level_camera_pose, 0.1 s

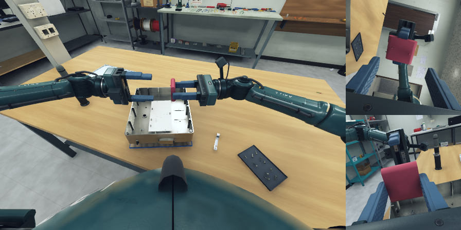R 11 252 337, -100 4 0, 0 0 100, 49. L -76 241 331, 100 5 1, 5 -100 0, 72. Base. Head 0 48. Camera 496, 0 74 67, 100 0 0
R503563334400504500500500600049 L481560333600505501505400500072 B500500500 E500500

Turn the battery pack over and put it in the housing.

R501562334400500500500500600037
